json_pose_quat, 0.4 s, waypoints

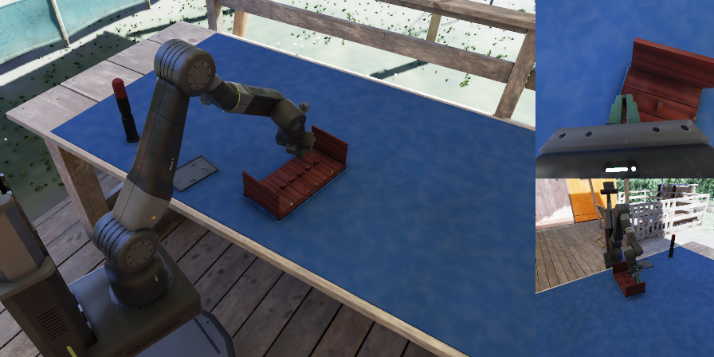R 671 72 36, 40 22 -89, 50 -87 1, 6. Base. Camera -75 -755 958, 44 59 -68, 79 -61 -2
{"arm": {"position": [0.671, 0.072, 0.036], "rotation": [0.057, -0.939, -0.250, -0.228], "gripper": 0.006}, "base": [0.000, 0.000, 0.000]}

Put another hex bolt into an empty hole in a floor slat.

{"arm": {"position": [0.671, 0.073, 0.032], "gripper": 0.000}}
